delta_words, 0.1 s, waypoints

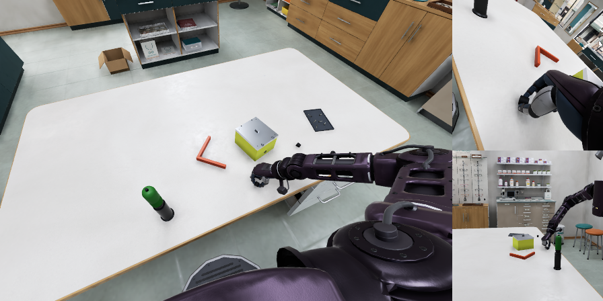R 119 649 314, -8 99 -11, -81 0 58, 6, tips 12 27 105, 13 52 105, 6 38 54, -9 35 48, -18 35 44. Base. Head -18 54. Camera 1427, 0 81 59, 100 0 0

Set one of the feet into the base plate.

R up 2 near 2 tipaway 17 tipright 12 close 6t501507498i501494498m500500500r501500501l501499501 B500500500
